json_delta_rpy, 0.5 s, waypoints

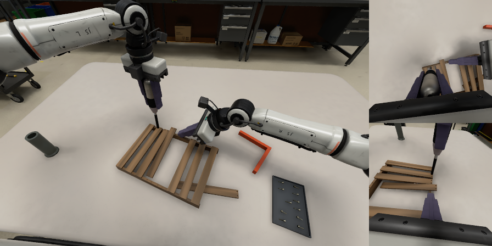R 509 59 41, 22 65 -72, 95 -31 1, 0. L 546 164 159, 3 -4 -100, -40 -92 2, 36. Base. Head 6 48. Camera 148 9 510, 67 7 -74, 11 -99 0

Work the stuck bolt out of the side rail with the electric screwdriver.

{"right": {"position": {"x": -2.1, "y": -2.0, "z": -16.8}, "rotation": {"roll": -1.5, "pitch": 0.8, "yaw": -0.1}}, "left": {"position": {"x": -0.2, "y": -4.5, "z": 4.0}, "rotation": {"roll": 1.2, "pitch": -0.2, "yaw": -0.1}, "grip": 0.00}, "base": {"forward": 0.0, "left": -0.1, "turn_left": 0.0}}
